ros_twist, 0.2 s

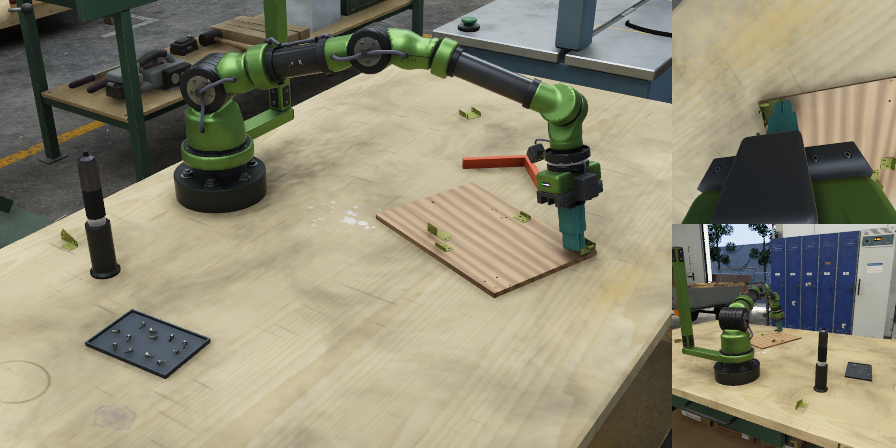R 630 145 791, 22 -8 -97, -36 -93 0, 1. Camera 1064 -1059 1503, -53 70 -48, 80 59 -2

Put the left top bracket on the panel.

twist: {linear: {x: 0.000, y: 0.000, z: -0.010}, angular: {x: 0.00, y: 0.00, z: 0.00}}
gripper: {position: 0.000}
